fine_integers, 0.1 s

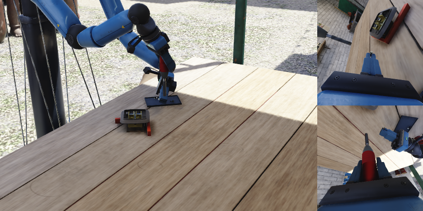R 703 -148 240, 25 42 -87, -85 53 1, 38. L 646 -96 71, 43 -85 -31, -43 11 -89, 3. Base. Camera 1514 -1475 740, -50 77 -39, 84 54 -2
70304,-14842,24042,-12967,23407,3471,3775,64591,-9601,7085,-9854,22832,-17918,279,0,0,0

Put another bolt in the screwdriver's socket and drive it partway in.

70268,-14859,24141,-12967,23406,3460,2803,64645,-9700,7127,-10203,22735,-18026,0,-1,-14,-3
